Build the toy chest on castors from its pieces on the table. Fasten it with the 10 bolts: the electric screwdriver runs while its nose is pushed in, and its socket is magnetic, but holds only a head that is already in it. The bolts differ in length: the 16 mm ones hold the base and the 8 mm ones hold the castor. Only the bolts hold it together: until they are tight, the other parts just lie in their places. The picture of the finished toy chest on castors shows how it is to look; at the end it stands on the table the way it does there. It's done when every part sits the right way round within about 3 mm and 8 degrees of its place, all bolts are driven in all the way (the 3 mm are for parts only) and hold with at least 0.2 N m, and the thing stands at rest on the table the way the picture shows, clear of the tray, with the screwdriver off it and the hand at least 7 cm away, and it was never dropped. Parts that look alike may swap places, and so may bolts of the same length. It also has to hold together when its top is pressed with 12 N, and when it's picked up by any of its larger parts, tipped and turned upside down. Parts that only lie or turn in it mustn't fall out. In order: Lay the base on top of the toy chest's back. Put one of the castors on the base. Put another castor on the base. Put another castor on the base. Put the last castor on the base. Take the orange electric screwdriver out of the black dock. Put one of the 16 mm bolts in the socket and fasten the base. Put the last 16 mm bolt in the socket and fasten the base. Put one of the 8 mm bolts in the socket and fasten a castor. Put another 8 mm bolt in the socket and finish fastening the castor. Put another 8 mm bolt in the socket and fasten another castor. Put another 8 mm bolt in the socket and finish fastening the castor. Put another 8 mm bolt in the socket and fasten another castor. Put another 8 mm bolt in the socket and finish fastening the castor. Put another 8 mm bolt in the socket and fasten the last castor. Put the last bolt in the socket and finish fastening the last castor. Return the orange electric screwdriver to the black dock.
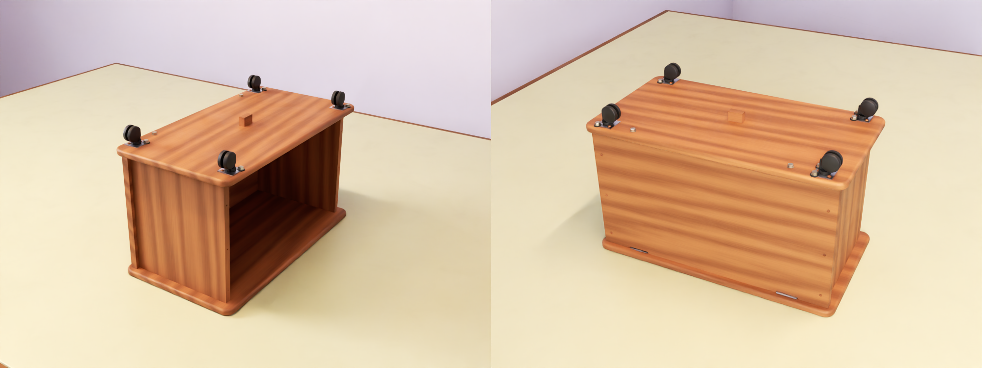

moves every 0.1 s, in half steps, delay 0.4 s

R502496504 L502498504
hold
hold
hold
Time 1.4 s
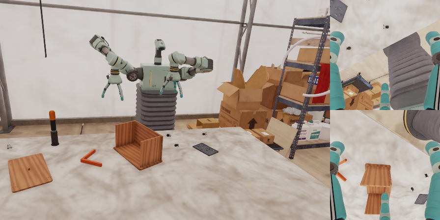C518 R421604620500600501596500526142t500418647i571541647m429541647e379519671 L519594625500600500403500474142t500582647i571459647m429459647e579546660

R501498502
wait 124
R502494504 L501494502
R502482504e504486494 L501484502
R502468504e504470494 L502468504
R502456504e504458494 L502456504
R502458504 L502458504
R502470504 L502472504
hold
hold
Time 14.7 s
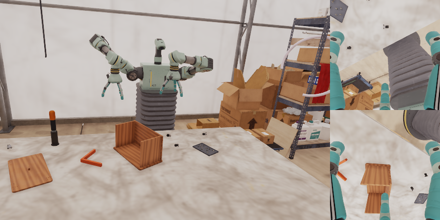C518 R421601620500600501596500526142t500418647i571541647m429541647e379518672 L519591625500600500403500474142t500582647i571459647m429459647e579545660

hold
hold
hold
hold
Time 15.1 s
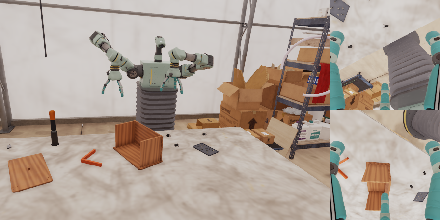C518 R421597621500600501597500526142t500418647i571541647m429541647e380513672 L519587625500600500403500474142t500582647i571459647m429459647e579540660

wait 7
R499496503
R496496500499502498500
R488492498498504494500
R481490495497506493500
R472486494497508488500
R464486491496508486500
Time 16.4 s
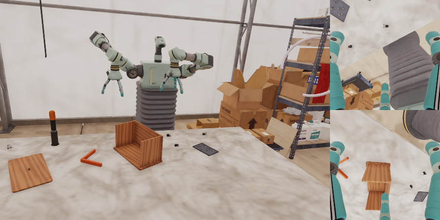C518 R421597621500600501596500526142t500418647i571541647m429541647e380513672 L519587625500600500403500474142t500582647i571459647m429459647e579540660

R457486490497510482500
R450486490495510478500
R446488490496512474500
R444492491495510472500
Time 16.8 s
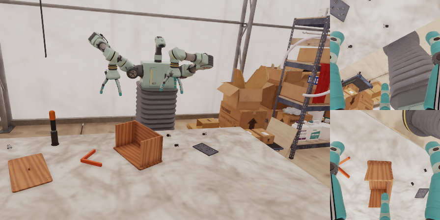C518 R418596619504600500597496523142t500418647i571541647m429541647e377515674 L519587625500600500403500474142t500582647i571459647m429459647e579540660

R442498490495510467500
R443504487494508466500
R444512486495508461500e440600523
R451520486495504457500
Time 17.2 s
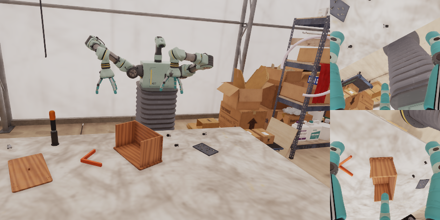C518 R411594617516599497597485518142t500418647i571541647m429541647e369521679 L519587625500600500403500474142t500582647i571459647m429459647e579540660

R461530484496502454500e447624509
R472538479494496450500e457630496
R487544475494492448500e467638483
R504550468492488449500e478642468
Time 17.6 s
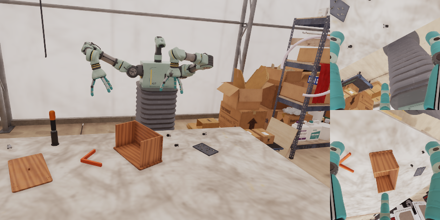C518 R403595615534594493593467514142t500418647i571541647m429541647e360533685 L519587625500600500403500474142t500582647i571459647m429459647e579540660

R523552462491484447500e493646453
R545550453489478448500e507644434
R567548448487470449500e524640418 L503498503
R584538441478464453500e540630403
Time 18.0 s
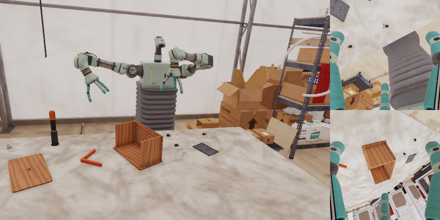C518 R399600611557582492581444517142t500418647i571541647m429541647e352551686 L519587625500600500403500474142t500582647i571459647m429459647e579540660

R600528434467456457500e556612390
R618514429457448464500e573594379
R633500425448444470500e588570368
R645488426442440475500e601546363
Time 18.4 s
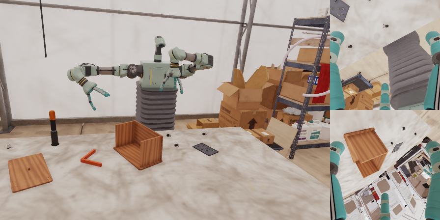C518 R406608604578562496561426528142t500418647i571541647m429541647e352572678 L519587625500600500403500474142t500582647i571459647m429459647e579540660

R651488430434436482500
R646494439429434491500e613502371
R640500446424432499500
R630498452422432506500e615462391
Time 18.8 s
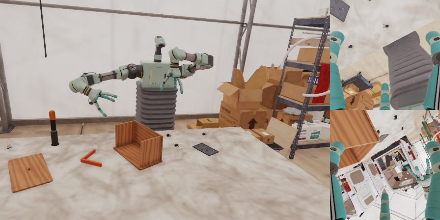C518 R423610593589546507534425557142t500418647i571541647m429541647e361588662 L519587625500600500403500474142t500582647i571459647m429459647e579540660

R621494458421432509500
R610492463421432513500e616438415
R596492464423432517500
R581492466424430521500
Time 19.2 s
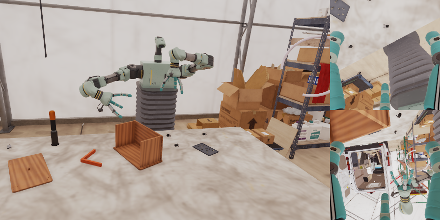C518 R445610584586546522505450587142t500418647i571541647m429541647e377590643 L519587624500600500403500474142t500582647i571459647m429459647e579540661

R567492468428430524500
R554486469433430526500
R543476469435432527500
R533470469441434529500e592418472
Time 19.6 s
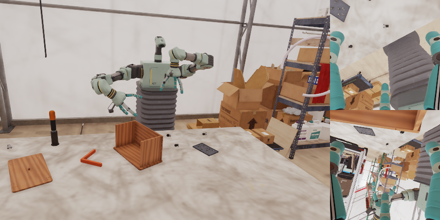C518 R461610578574561529473487596142t500418647i571541647m429541647e393583630 L519587625500600500403500474142t500582647i571459647m429459647e579539661

R522468469443436530500
R509470470448438532500
R496474469453442533500
R488476470459444532500
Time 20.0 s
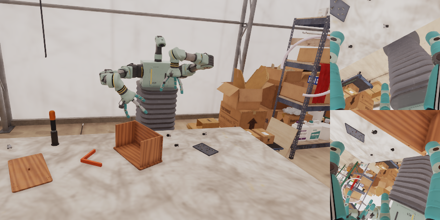C518 R468609573555579527441514579142t500418647i571541647m429541647e408572622 L519587625500600500403500474142t500582647i571459647m429459647e579539660

R481476471464450532500
R478474474470454532500
R480472478474458530500
R479472481478462526500
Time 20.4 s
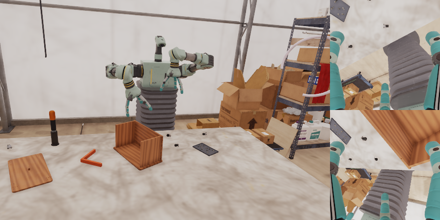C518 R469606567534592518417520551142t500418647i571541647m429541647e418561620 L519587625500600500403500474142t500582647i571459647m429459647e579539660

R482472484482466525500
R484472487485472521500
R487476490488478518500
R489480494491484515500
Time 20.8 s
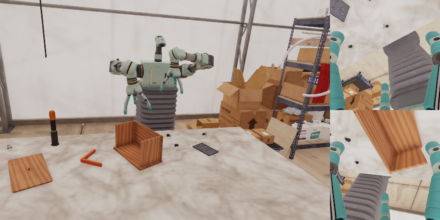C518 R465603562515598509404512527142t500418647i571541647m429541647e425554620 L519587625500600500403500474142t500582647i571459647m429459647e579539660

R492486497493488509500
hold
hold
hold
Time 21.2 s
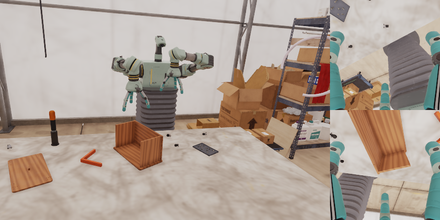C518 R462599559504600503401503511142t500418647i571541647m429541647e429550621 L519587625500600500403500474142t500582647i571459647m429459647e579539660

hold
hold
hold
hold
hold
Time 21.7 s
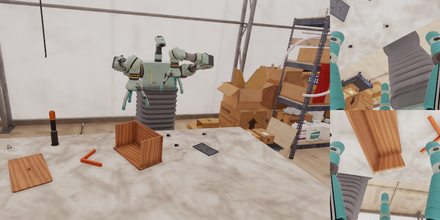C518 R461598558501600500400501507142t500418647i571541647m429541647e430548621 L519587625500600500403500474142t500582647i571459647m429459647e579539660

B499496504
B496488512
B494479521
B491471529
B489463536
R493498505500500500500 B487456543
B486449550
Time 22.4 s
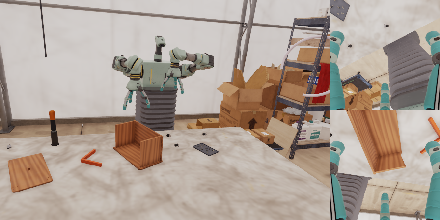C518 R463598558500600500400500505142t500418647i571541647m429541647e429548620 L520587625500600500404500472142t500582647i571459647m429459647e578539661

B485443556
R499500503 B484438561
B483434565
B482431568
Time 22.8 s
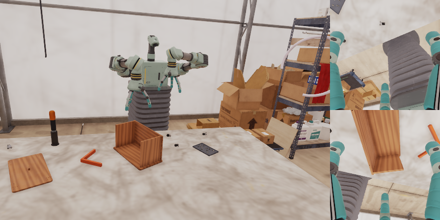C518 R465598556500600500400500495142t500418647i571541647m429541647e425548616 L514587630500600500407500463142t500582647i571459647m429459647e570539670

B482429570
B482428571
B482428571
B482429570
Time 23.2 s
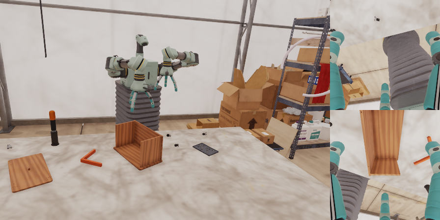C518 R470598554500600501402500478142t500418647i571541647m429541647e421548606 L506587635500600500415500447142t500582647i571459647m429459647e554539684

R499498503 B482431567
B483434564
B484438560
B485444556
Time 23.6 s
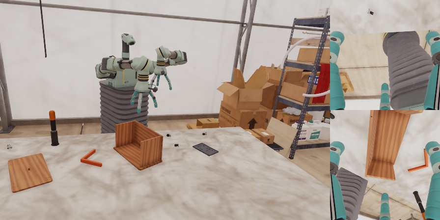C518 R475598552500600501409500459142t500418647i571541647m429541647e418548594 L495587638500600500427500432142t500582647i571459647m429459647e533539697

B486450550
B488456543
B490463536
B492472528
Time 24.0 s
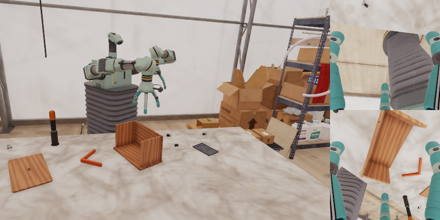C518 R480598551500600501417500444142t500418647i571541647m429541647e417548583 L484587639500600500440500420142t500582647i571459647m429459647e512539704

B494481520
B496489511
hold
hold
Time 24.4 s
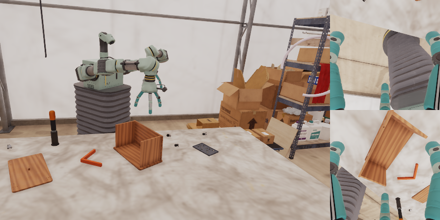C518 R484598552500600501424500435142t500418647i571541647m429541647e418548575 L478587640500600500450500413142t500582647i571459647m429459647e496539707

hold
hold
hold
hold
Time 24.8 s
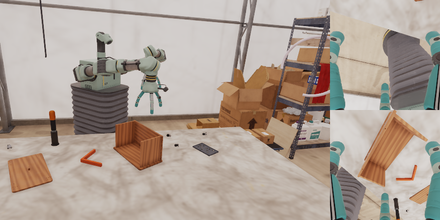C518 R485598552500600501426500432142t500418647i571541647m429541647e418548573 L476587640500600500452500412142t500582647i571459647m429459647e492539708

hold
hold
hold
hold
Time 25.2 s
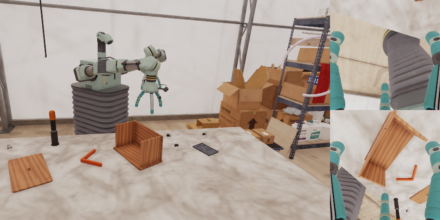C518 R485598552500600501426500432142t500418647i571541647m429541647e418548572 L476587640500600500452500412142t500582647i571459647m429459647e491539708

hold
hold
hold
hold
hold
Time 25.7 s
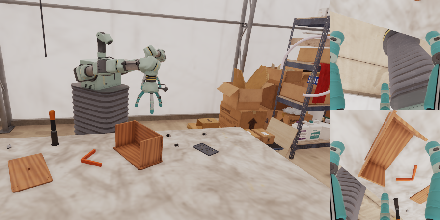C518 R485598552500600501426500432142t500418647i571541647m429541647e418548572 L476587640500600500452500412142t500582647i571459647m429459647e491539708

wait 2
R495500504
R493508503
R487522501500502500500
R480540498
R472556496500504500500
R469564493
R469562493500504500500
R474550496
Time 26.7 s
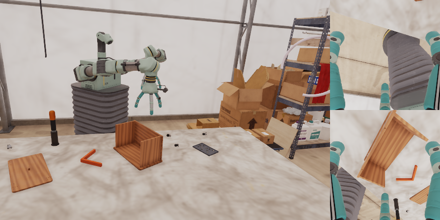C518 R484600552500600500426500433142t500418647i571541647m429541647e417549571 L476587640500600500452500412142t500582647i571459647m429459647e491539708

R482534499
hold
hold
hold
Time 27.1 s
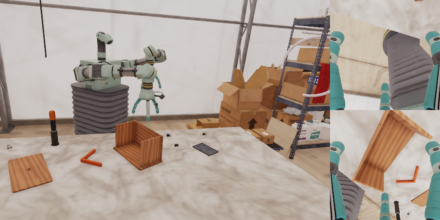C518 R480609550500600500425500434142t500418647i571541647m429541647e412554566 L476587640500600500452500412142t500582647i571459647m429459647e491539708

R497498503
R497498503
hold
hold
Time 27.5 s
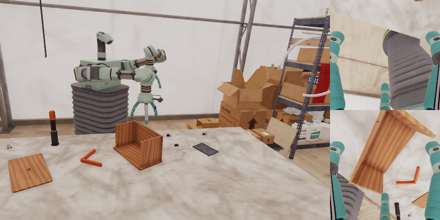C518 R479613550500600501425500434142t500418647i571541647m429541647e409556564 L476587640500600500452500412142t500582647i571459647m429459647e491539708

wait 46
R497498503500502500500
R487500501500508500500t500504501i495497502m505497502
R474504496500516500500t500510503i488493504m512493504
R452512488498530501500t500522505i472484506m528484506
R429518480500544500500t500527504i464479503m536479503
R403526469500560500500t500531501i459476497m541476497
R384532462500574500500t500525498i468481493m532481493
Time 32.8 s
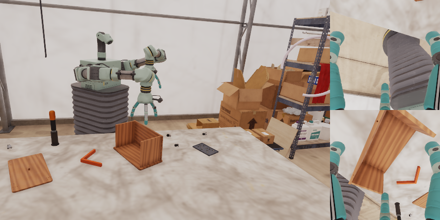C518 R478613550500600501423500436142t500420647i569540648m431540648e409556563 L476587640500600500452500412142t500582647i571459647m429459647e491539708

R372538458500582500500t500521493i477487488m523487488
R368540458500586500500t500482496i529517498m471517498
R366542459500588500500t500472498i539523501m461523501
R366540459500588500500t500485499i521512500m479512500
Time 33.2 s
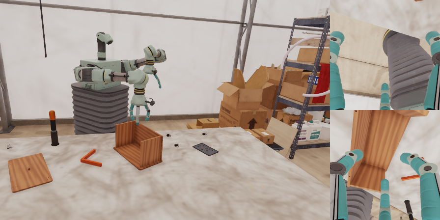C518 R468616546500600500411500455059t500453652i528516651m472516651e400558558 L476587640500600500452500412142t500582647i571459647m429459647e491539708

R365542457500588500500t500519489i491495486m509495486
R362542456501588502500t500517495i499500498m501500498
R364542455501588502500t500495501i509505502m491505502
R365542452501588502500t500498503i501501504m499501504
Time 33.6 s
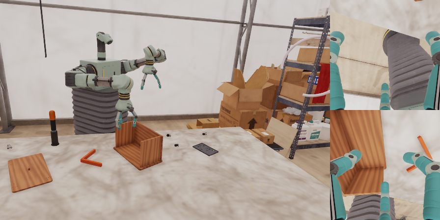C518 R449623539500600500400500497093t500441648i545526648m455526648e381563550 L476587640500600500452500412142t500582647i571459647m429459647e492539708

R364540455500588500500t500494503i502501502m498501502
R362538456498588501500t500502501i497498501m503498501
R361536458498588501500t500502501i498499501m502499501
R361536458498588501500
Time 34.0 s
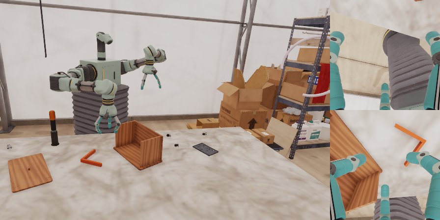C518 R428630531500600501409500542086t500451645i545526645m455526645e362568547 L476587640500600500452500412142t500582647i571459647m429459647e492539708

R364536459500588500500i496498500m504498500
R366536459500588500500t500512498i484491497m516491497
R366536459500588500500t500523495i471483491m529483491
R365536457500588500500t500530490i466480485m534480485
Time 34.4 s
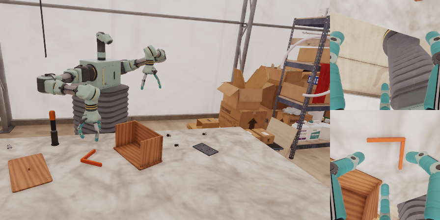C518 R408636524500600500437500578079t500453646i541524646m459524646e344572548 L476587640500600500452500412142t500582647i571459647m429459647e492539708

R365536457500588500500t500525488i472483483m528483483
R366536459500588500500t500516489i482490486m518490486
R366540459500586500500t500503495i497498494m503498494
R366542459500586500500t500493499i507506499m493507499
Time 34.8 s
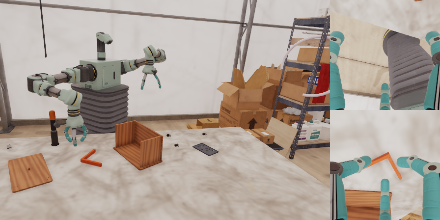C518 R388642517500600501478499598037t500470643i521513642m479513642e329574552 L476587640500600500452500412142t500582647i571459647m429459647e492539708

R365542457499588503500t500485501i516511502m484512502
R366542454499586503500t500497500i507505503m493506503
R374536457498582501500t500497500i507505502m493505502
R385532463498572501500t500500499
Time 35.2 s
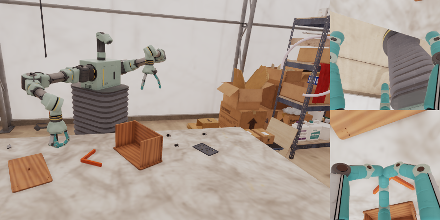C518 R368648510500600501524499597000t500488633i506502630m494501630e318573556 L476587640500600500452500412142t500582647i571459647m429459647e492540708

R409522473498558501500t500496500i504503500m496502500
R433516480498542501500
R460508488498526501500i502501500
hold
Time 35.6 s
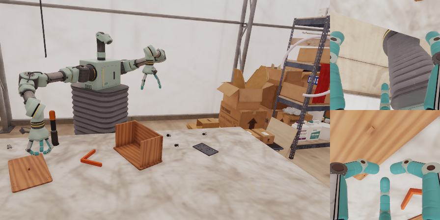C518 R349655503500600501563499577023t500480633i517509633m483510633e313572559 L476587640500600500452500412142t500582647i571459647m429459647e492540708

R494498500500506500500
hold
hold
R499496503
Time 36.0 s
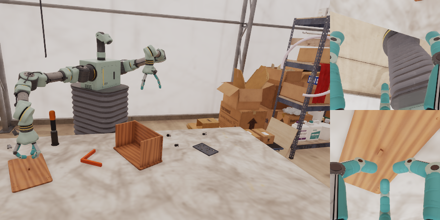C518 R338658499500600500579500561030t500477633i520512633m480511633e312572560 L476587640500600500452500412142t500582647i571459647m429459647e492540708

hold
hold
hold
hold
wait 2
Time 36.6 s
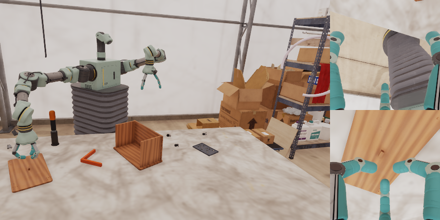C518 R338658499500600501580500560030t500477633i520512633m480511633e312573560 L476587640500600500452500412142t500582647i571459647m429459647e492540708

R499496503500496500500
R499496503500488500500
R499496503500474500500
R498496501500456500500
R496496502500436500500
R496496500500420500500e504508498
R496496502500408500500
R494496500499404498500
